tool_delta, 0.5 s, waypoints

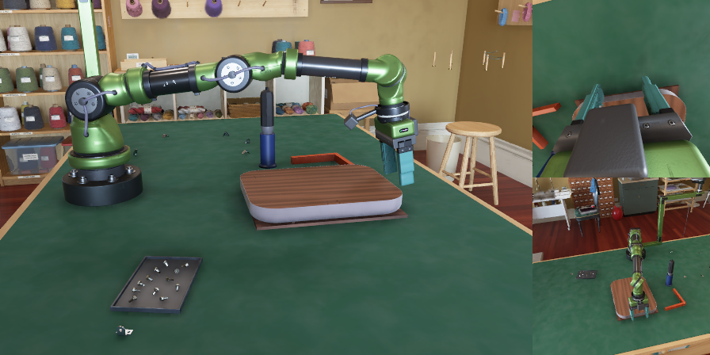R 281 323 993, 17 99 3, 18 0 -98, 70. Camera 375, 0 32 95, 100 1 0

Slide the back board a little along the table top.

R480499517500500500500
